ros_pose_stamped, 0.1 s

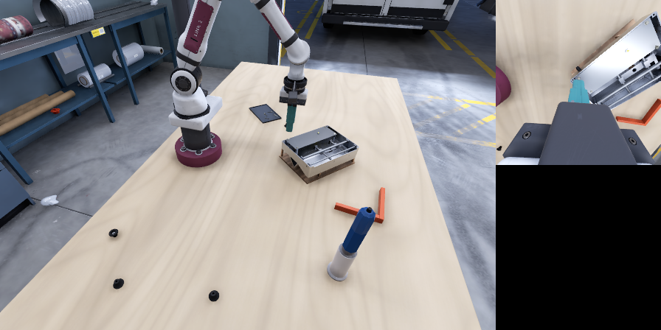R 318 81 124, 0 0 -100, 100 1 0, 0. Camera 400 -648 591, -23 71 -66, 95 30 0
pose: {position: {x: 0.3179, y: 0.0806, z: 0.1244}, orientation: {x: 0.704, y: 0.710, z: 0.002, w: 0.002}}
gripper: {position: 0.0000}

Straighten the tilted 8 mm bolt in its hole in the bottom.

pose: {position: {x: 0.3249, y: 0.0834, z: 0.1348}, orientation: {x: 0.685, y: 0.729, z: 0.002, w: 0.002}}
